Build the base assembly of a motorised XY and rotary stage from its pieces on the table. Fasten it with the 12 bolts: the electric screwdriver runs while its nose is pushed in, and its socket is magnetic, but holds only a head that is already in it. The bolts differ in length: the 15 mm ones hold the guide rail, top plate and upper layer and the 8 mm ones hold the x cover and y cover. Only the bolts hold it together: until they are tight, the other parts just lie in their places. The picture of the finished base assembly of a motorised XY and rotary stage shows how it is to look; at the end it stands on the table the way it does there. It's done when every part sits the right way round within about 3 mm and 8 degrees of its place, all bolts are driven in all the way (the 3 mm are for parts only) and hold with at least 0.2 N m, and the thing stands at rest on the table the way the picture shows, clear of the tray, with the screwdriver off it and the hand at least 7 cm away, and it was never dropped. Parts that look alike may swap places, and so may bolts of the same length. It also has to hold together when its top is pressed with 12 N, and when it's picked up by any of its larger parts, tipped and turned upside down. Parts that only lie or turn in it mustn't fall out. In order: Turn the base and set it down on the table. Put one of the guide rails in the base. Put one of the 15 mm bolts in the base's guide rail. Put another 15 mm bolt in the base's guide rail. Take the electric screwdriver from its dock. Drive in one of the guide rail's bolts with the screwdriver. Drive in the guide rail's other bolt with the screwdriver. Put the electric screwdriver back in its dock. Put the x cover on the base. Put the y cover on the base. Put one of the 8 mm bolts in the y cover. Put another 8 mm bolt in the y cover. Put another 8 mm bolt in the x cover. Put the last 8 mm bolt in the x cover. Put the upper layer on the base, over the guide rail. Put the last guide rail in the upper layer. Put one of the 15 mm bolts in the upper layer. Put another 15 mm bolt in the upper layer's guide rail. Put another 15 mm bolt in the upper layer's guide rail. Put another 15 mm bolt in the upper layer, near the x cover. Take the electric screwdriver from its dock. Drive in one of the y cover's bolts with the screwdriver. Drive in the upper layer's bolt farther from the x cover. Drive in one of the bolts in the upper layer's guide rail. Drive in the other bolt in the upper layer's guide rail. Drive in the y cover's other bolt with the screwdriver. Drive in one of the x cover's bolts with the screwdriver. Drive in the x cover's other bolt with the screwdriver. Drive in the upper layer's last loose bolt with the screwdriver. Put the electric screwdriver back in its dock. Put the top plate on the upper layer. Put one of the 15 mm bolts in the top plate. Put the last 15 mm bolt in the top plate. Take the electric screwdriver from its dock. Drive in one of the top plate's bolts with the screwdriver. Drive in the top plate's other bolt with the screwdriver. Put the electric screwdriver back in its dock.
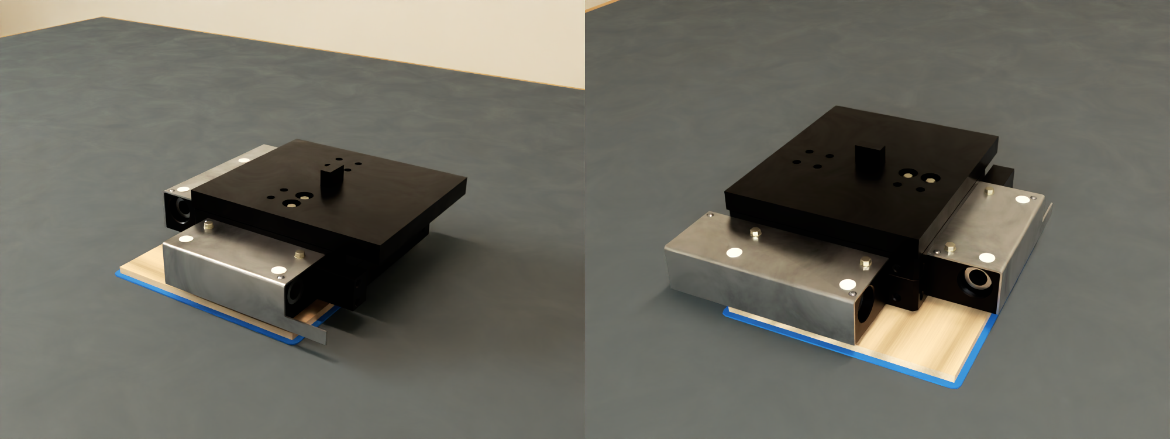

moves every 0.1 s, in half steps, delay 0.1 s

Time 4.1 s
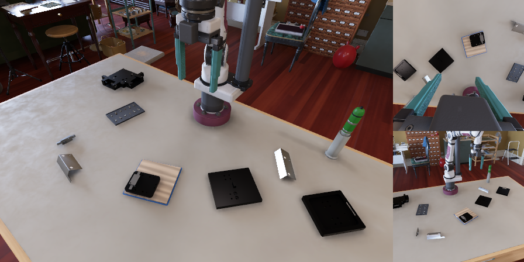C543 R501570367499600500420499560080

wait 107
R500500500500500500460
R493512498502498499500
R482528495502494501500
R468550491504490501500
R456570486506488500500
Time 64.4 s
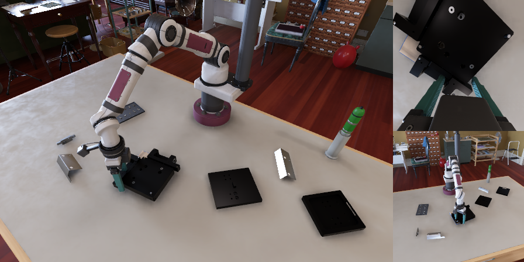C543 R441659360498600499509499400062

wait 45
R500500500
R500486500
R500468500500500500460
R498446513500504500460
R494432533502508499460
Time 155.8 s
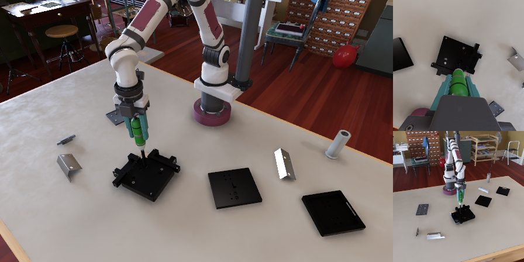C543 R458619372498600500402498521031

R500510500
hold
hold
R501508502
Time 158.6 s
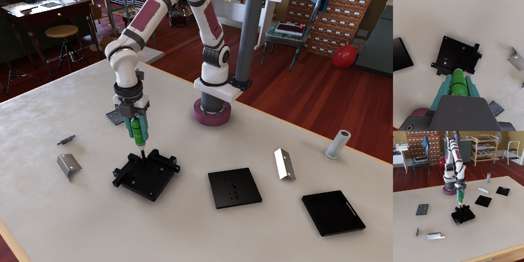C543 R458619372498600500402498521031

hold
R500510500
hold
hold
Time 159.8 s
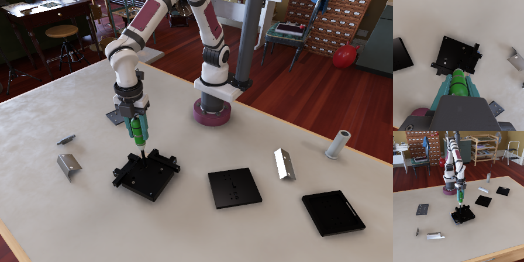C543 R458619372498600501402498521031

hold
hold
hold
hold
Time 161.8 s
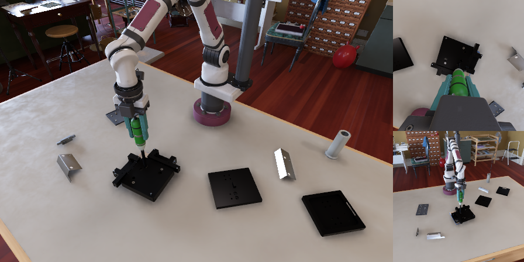C543 R458619372498600501402498521031

hold
hold
hold
hold
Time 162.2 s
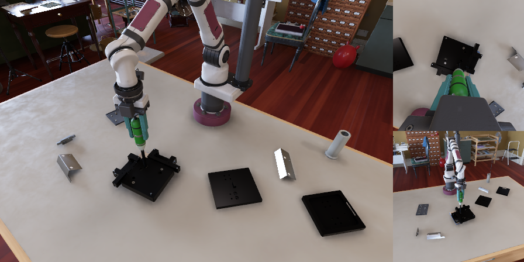C543 R458619372498600501402498521031

hold
hold
hold
hold
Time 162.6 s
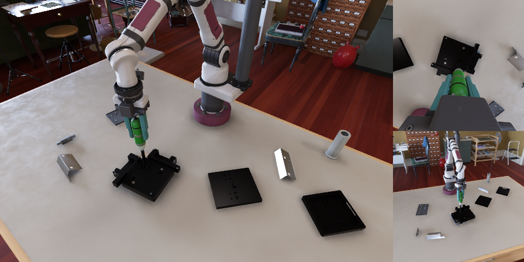C543 R458619372498600501402498521031

hold
hold
hold
hold
hold
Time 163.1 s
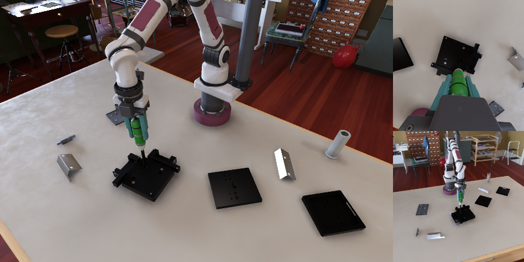C543 R458619372498600501402498521031

hold
R500502500
R500496500
R500492500
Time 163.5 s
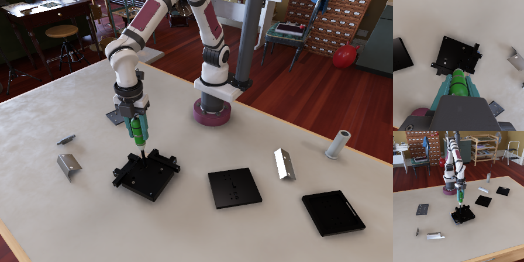C543 R458618372498600501402498521031

R500492500
R500492500
hold
hold
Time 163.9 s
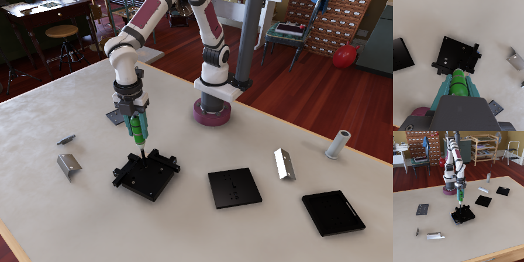C543 R458617372498600500402498521031

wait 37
R500502500
R500508500
R500510500
R500510500
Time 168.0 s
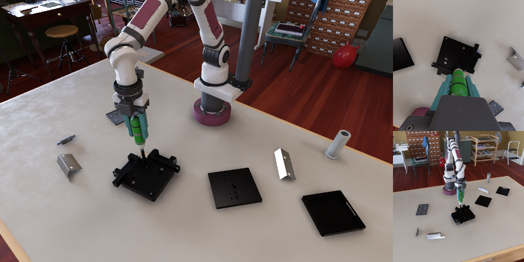C543 R458618372499600501402498521031

R500510500
hold
hold
R498506501
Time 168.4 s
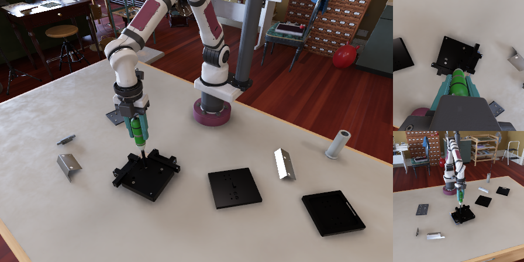C543 R458619372499600500402499521031

hold
hold
R501506502
hold
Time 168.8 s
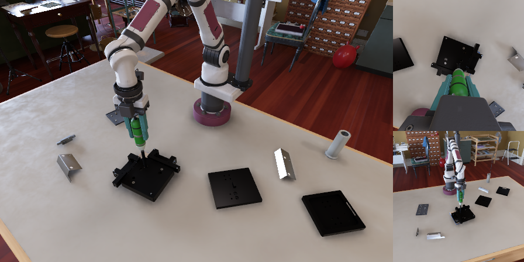C543 R458619372499600500402499521031

R500506500
hold
R498506501
hold
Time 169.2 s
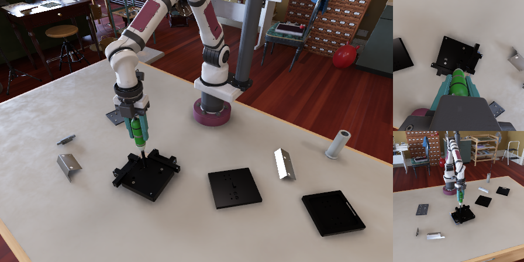C543 R458620372499600500402499521031

R501508502
hold
hold
R498506501
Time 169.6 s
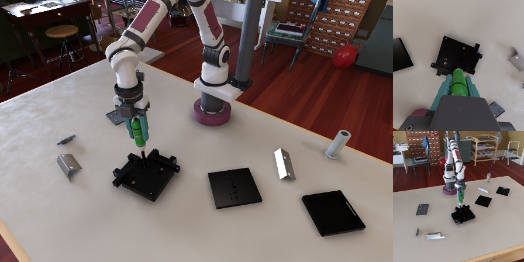C543 R458620372499600500402499521031

hold
hold
hold
R500508500
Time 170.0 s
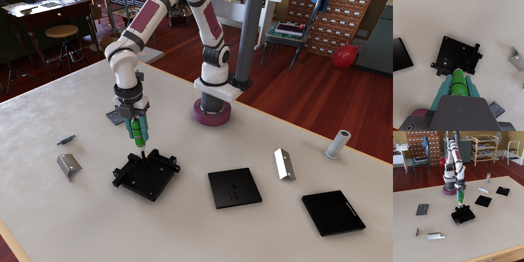C543 R458620372499600500402499521031

hold
hold
hold
hold
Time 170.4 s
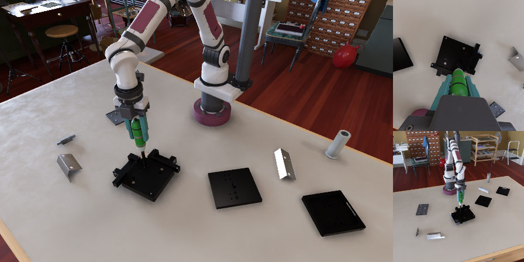C543 R458620372499600500402499521031

hold
hold
R501508502
hold
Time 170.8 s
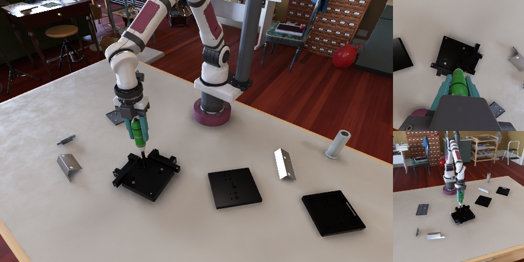C543 R458621372499600500402499521031

hold
hold
R498506501
hold
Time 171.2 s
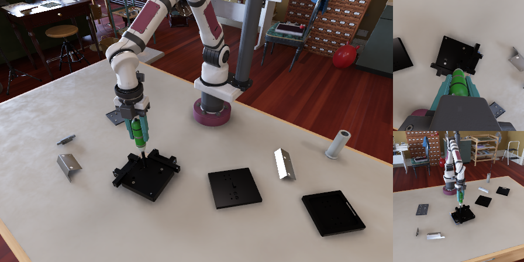C543 R458621372499600500402499521031

hold
R500508500
hold
hold
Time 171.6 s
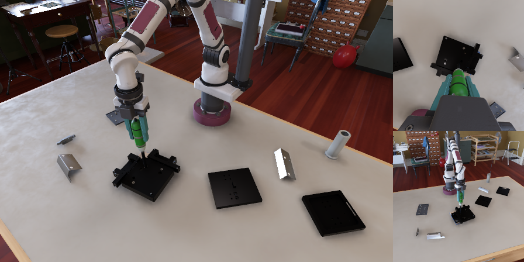C543 R458621372499600500402499521031

hold
hold
hold
R499508502
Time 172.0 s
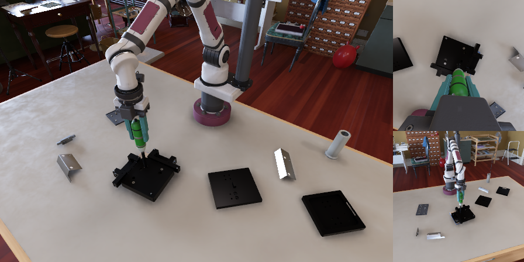C543 R458621372499600500402499521031

hold
hold
R500506500
hold
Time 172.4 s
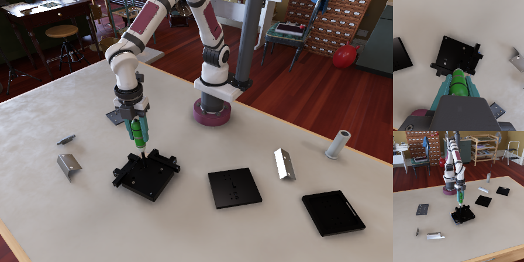C543 R458621372499600500402499520031

hold
R501508502
hold
hold
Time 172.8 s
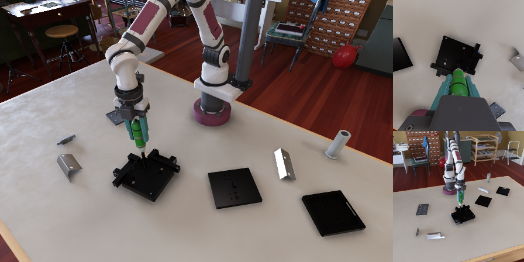C543 R458621372499600500402499521031

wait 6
R500504500
R498494501
R498482501
R502472499500498500500
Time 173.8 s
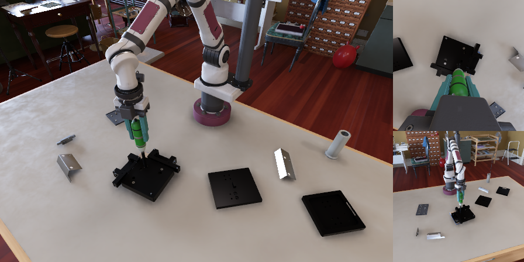C543 R458620372499600500402499521031

R510466491500494500500
R531474472500486500500
R554484452500474500500
R574486440500464500500
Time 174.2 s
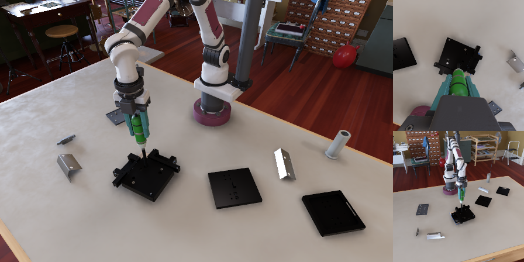C543 R464614366498600501401498510031

R586486438499460498500
R593484442499460498500
R597482447498460499500
R599482453498458499500
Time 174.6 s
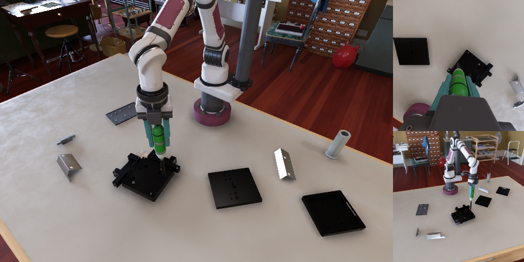C543 R484611353498600500402498481031

R600484459499458498500
R606484465499460498500
R610484470499460498500
R609484475499460498500
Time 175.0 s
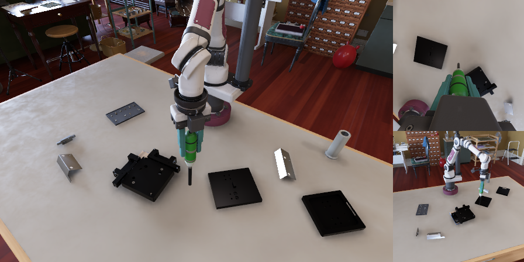C543 R503608346498600500410498456031

R609484479499460498500
R610486485499462496500
R610486491499462496500
R610486498499462498500
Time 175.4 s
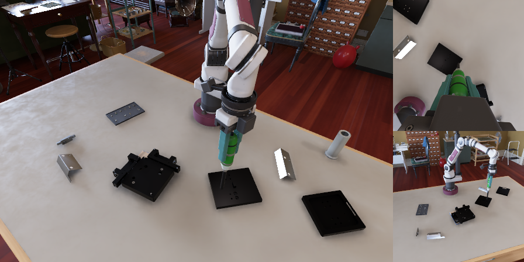C543 R526605342498600499427498432031

R612484503499462498500
R614484511499460498500
R612484516499462498500
R611484522501462498500
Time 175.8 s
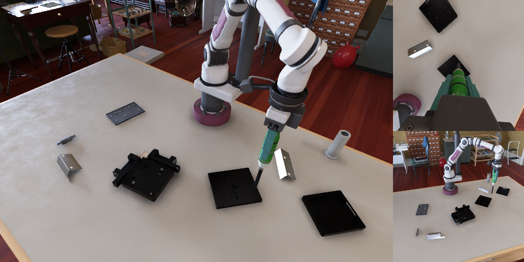C543 R553602343498600499452498413031

R611484527501462498500
R608486532499462498500
R607486536499462498500
R605486541501464498500
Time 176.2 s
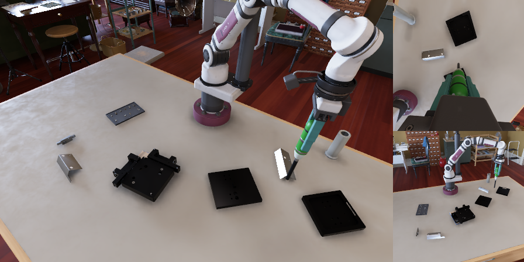C543 R577599349499600498478498403031

R603488548501464498500
R600486553499464498500
R597484556499464498500
R594482561501464498500
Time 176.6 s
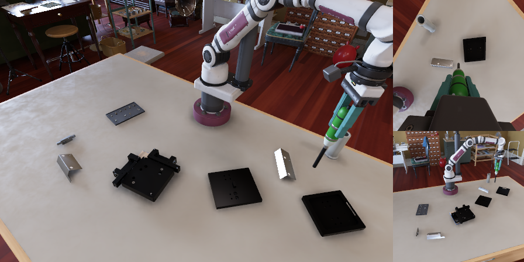C543 R596597359499600498500498400031

R591482566501464498500
R585486572501464498500
R582486575501464498500
R578488578502464499500
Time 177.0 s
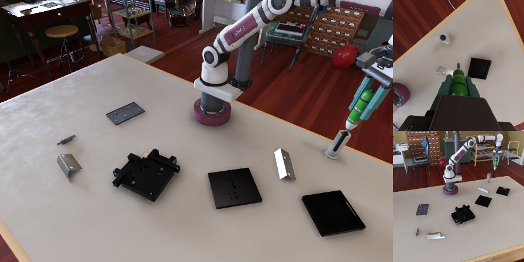C543 R617593375500600498530499405031

R577490581502466499500
R565492574499470498500
R548494563499476498500
R529504539501484498500
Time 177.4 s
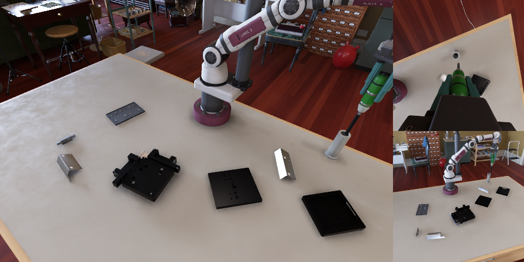C543 R630591389500600498549498413031

R512518517
R503526503
R500530500500500500500
R498542499
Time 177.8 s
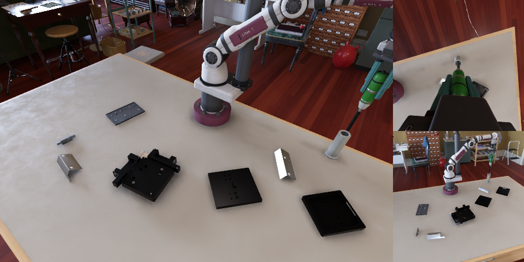C543 R632596393501600499553499415031

R498556499
R498568501
R499572502
R499572502
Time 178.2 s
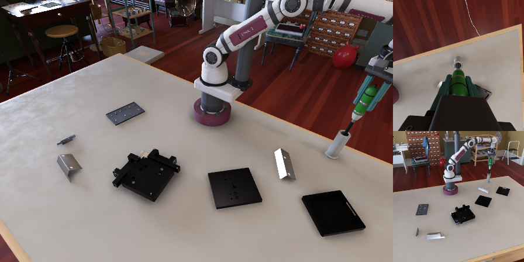C543 R632609393501600499553499415031

R500568500
R500550500
R500534500
R500520500
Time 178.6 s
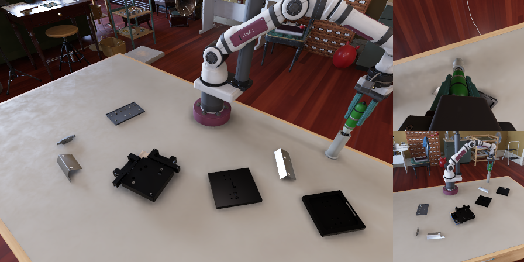C543 R632622393501600499553499415031

R499514498
R499508498
R500502500
hold
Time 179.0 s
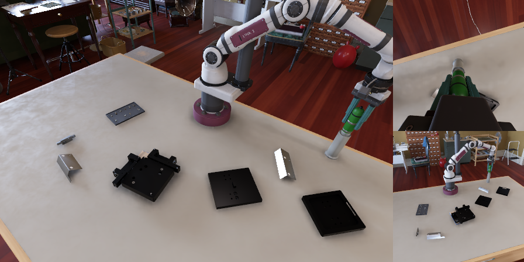C543 R632625393501600499553499415031

hold
R500504500500500500519
hold
hold
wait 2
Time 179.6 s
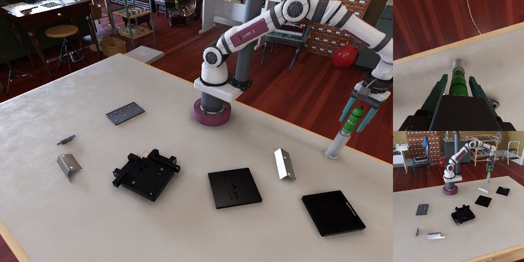C543 R632625393501600499553499415050

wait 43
R498500499
R484498490
R469498482
R456500472
R446504466
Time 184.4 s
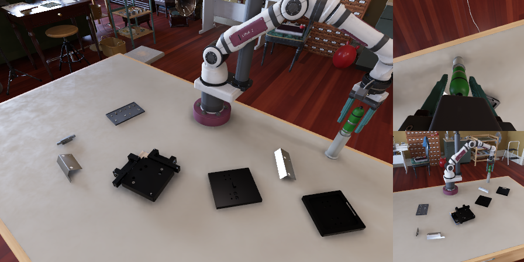C543 R628625390501600499553498415050

R436510469501506502500
R427518474501512502500
R416530478499520502500
R406540479499528504500
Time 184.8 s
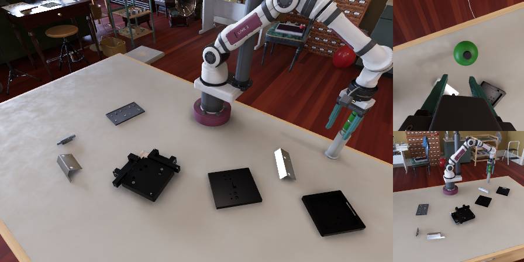C543 R613628384501600499547499412050

R407544483501532502500
R416540484501530502500
R436530488499522502500
R458520494499516502500
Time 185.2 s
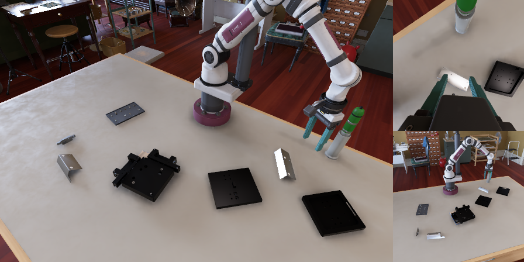C543 R595637380501600499528499404050

R480510498
hold
hold
hold
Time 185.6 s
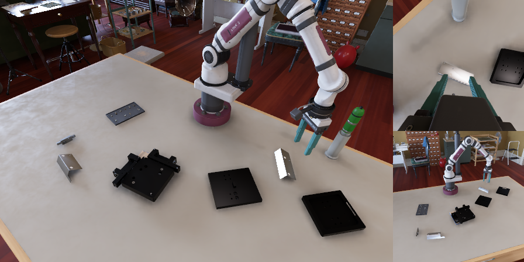C543 R591639380500600499523499403050

hold
hold
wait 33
R500500500500500500460
R499504502501496502460
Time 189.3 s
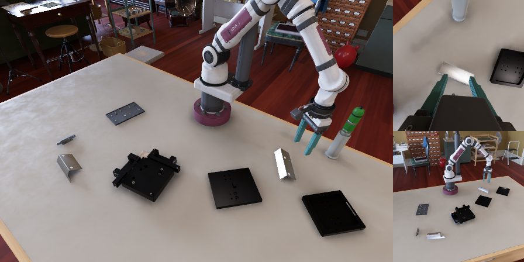C543 R591639380500600499523499403049

R499508509500486506460
R495514518498472515473
R491520526499458523500
R490522530500450527500
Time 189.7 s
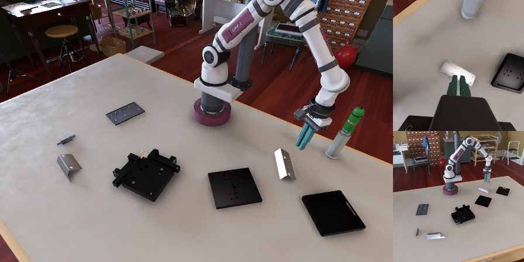C543 R590642384487599497546503411005

R489522533501446529500
R488524535501446531500
R490522535499444532500
R491520532499444532500
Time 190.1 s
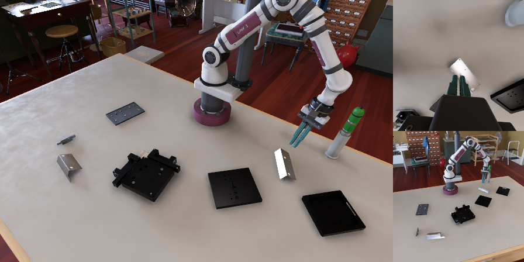C543 R588647391470595489572515433005

R491522532500446534500
R491522532500448535500
R490520530500448534500
R492518528500450534500
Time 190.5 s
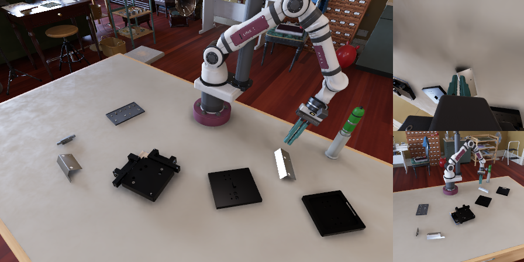C543 R586651398455585473587535465005

R491518526499452532500
R494516521499462525500
R496510514501472518500
R499506509501486510500
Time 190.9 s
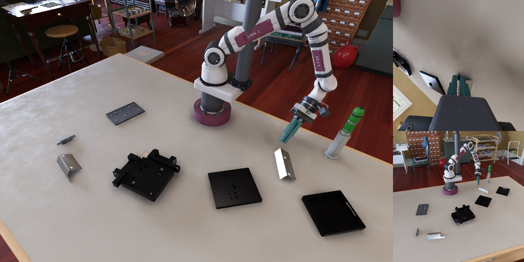C543 R585655402449575459585552491005

hold
R500500500500500500500
hold
hold
hold
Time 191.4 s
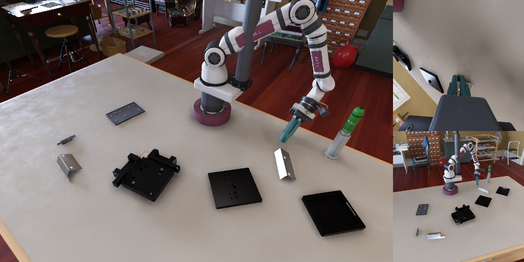C543 R585655403448574458584554492005

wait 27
R498504499
R489516493
R481524485
R481522481
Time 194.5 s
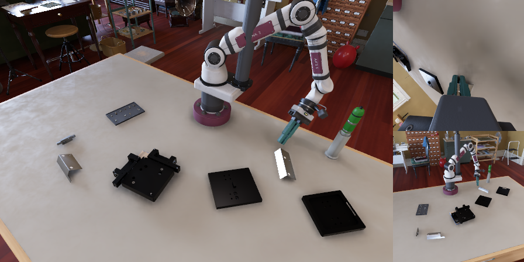C543 R583658401448574458584554492005

R487516479
R492508480
R495504483
hold
